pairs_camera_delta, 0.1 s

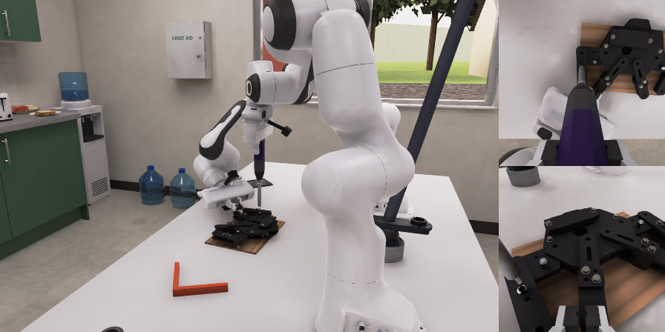R -41 142 1353, 54 56 -63, -82 16 -55, 6. L 33 -57 1302, -1 96 27, -34 25 -91, 34. Camera 545, -1 -96 -26

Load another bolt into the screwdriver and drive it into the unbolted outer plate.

R: grip=+2 | L: position x=+0 y=+4 z=+1 grip=-10
